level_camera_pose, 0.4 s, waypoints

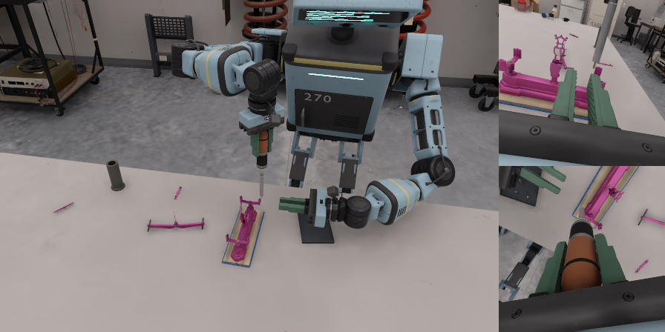R 32 580 853, 1 100 -1, -84 0 -54, 30. L 97 749 820, -98 0 18, 18 1 98, 14. Base. Camera 861, 0 60 80, 100 0 0
R508645463501600499416500446030 L524687455402500518518501598014 B500500500

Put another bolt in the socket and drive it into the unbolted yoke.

R500653470501600499416501446000 L525687455402500518518501598014
